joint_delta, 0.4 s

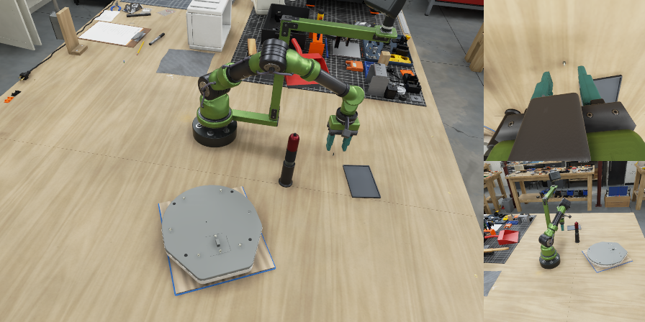R joints -52 46 49 95 -58 68 -94, 30 455 52, 0 0 -100, -18 98 0, 46. Camera 1027 251 896, -70 -10 -70, -18 98 5

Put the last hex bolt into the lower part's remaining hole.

R505514489500492480502454
